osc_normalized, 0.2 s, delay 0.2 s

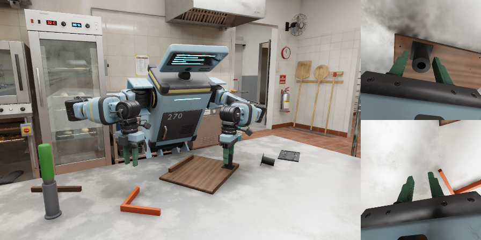R 448 -411 97, 0 0 -100, 87 50 0, 32. L 521 12 53, 0 -1 -100, 50 -86 1, 54. Base. Camera 1282 -627 421, -87 45 -19, 46 89 -1

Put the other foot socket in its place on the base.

[0.000, 0.000, 0.000, 0.000, 0.000, 0.000, 0.42, 0.008, 0.013, 0.138, 0.000, 0.000, 0.000, 0.01, 0.000, 0.000, 0.000]
